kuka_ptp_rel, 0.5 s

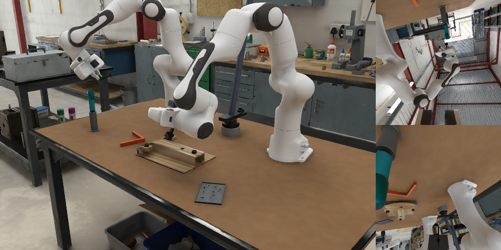R joints 11 7 -53 119 10 96 23, 391 -610 286, -40 49 -78, -89 -41 20, 1. L joints 30 18 -14 133 99 93 -163, 482 24 246, -17 -98 5, 97 -16 21, 15. Camera 1456 1135 686, -67 -67 -33, -70 71 -1

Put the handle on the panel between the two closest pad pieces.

R: PTP_REL {A1 6.09, A2 6.14, A3 3.43, A4 -4.39, A5 10.35, A6 7.67, A7 4.08}
R: GRIP(0.0)
